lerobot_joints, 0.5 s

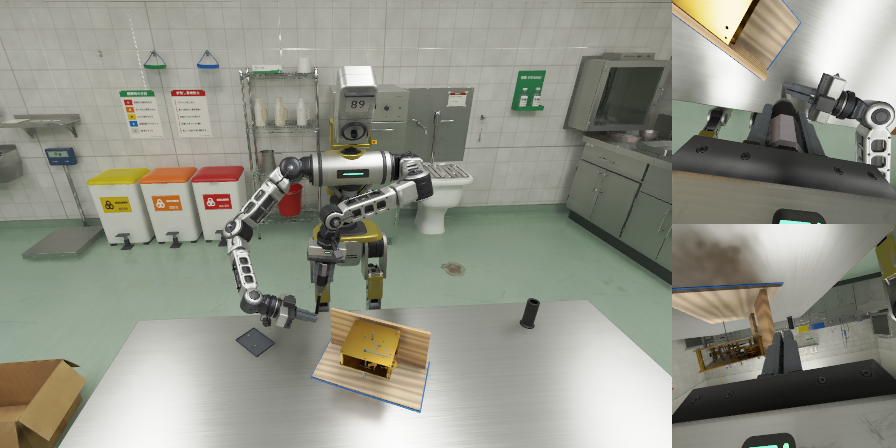R joints 29 46 -50 72 128 -66 76, 423 -171 857, 0 92 -40, -100 0 0, 3. L joints 97 -7 -103 72 103 -70 77, 426 -138 1013, 1 -15 -99, 0 -99 15, 33. Torso joints 488. Base. Camera 1336 -185 1650, -89 9 -44, 10 99 0
{"right_j1.pos": 28.5, "right_j2.pos": 45.8, "right_j3.pos": -50.0, "right_j4.pos": 71.5, "right_j5.pos": 127.9, "right_j6.pos": -66.5, "right_j7.pos": 76.0, "right_grip.pos": 2, "left_j1.pos": 96.7, "left_j2.pos": -7.1, "left_j3.pos": -103.4, "left_j4.pos": 72.0, "left_j5.pos": 102.5, "left_j6.pos": -69.9, "left_j7.pos": 76.9, "left_grip.pos": 30, "t1.pos": 488.4, "forward.pos": 0.0, "left.pos": 0.0, "turn_left.pos": 0.0}

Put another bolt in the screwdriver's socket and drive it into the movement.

{"right_j1.pos": 28.6, "right_j2.pos": 45.9, "right_j3.pos": -50.0, "right_j4.pos": 71.7, "right_j5.pos": 127.9, "right_j6.pos": -66.5, "right_j7.pos": 76.1, "right_grip.pos": 5, "left_j1.pos": 96.0, "left_j2.pos": -7.3, "left_j3.pos": -103.8, "left_j4.pos": 71.9, "left_j5.pos": 101.9, "left_j6.pos": -69.3, "left_j7.pos": 77.2, "left_grip.pos": 21, "t1.pos": 488.5, "forward.pos": 0.0, "left.pos": -0.1, "turn_left.pos": 0.0}
